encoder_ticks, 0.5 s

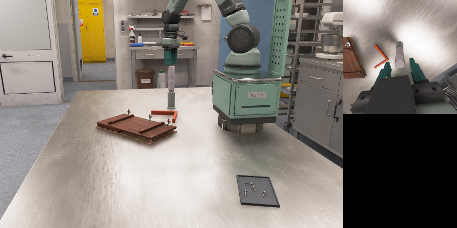R joints 36 24 -17 119 11 39 -22, 259 -344 246, 0 0 -100, -62 -78 0, 52. Camera 513 1210 443, -16 -94 -29, -99 16 0
2461,2322,1854,3399,2174,2489,1798,52

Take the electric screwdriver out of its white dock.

2484,2378,1880,3426,2205,2406,1770,52
